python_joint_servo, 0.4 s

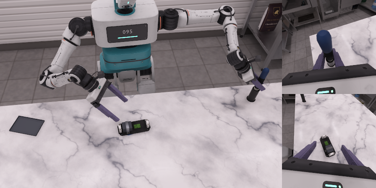R joints 37 38 -26 122 72 -84 170, 458 -80 905, 30 64 -71, 90 -43 0, 109. L joints 86 93 -96 107 39 -83 97, 395 681 872, 20 71 -68, 96 -27 0, 30. Torso joints 277. Base. Camera 1164 -101 1821, -65 11 -76, 16 99 0
right.servo_j([0.645, 0.656, -0.453, 2.129, 1.258, -1.460, 2.963])
right.gripper.move(0.109)
left.servo_j([1.494, 1.624, -1.672, 1.871, 0.685, -1.442, 1.685])
left.gripper.move(0.030)
torso.move(0.277)
base.move(0.000, 0.000, 0.000)

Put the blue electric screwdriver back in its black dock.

left.servo_j([1.492, 1.623, -1.672, 1.873, 0.684, -1.442, 1.688])
left.gripper.move(0.061)
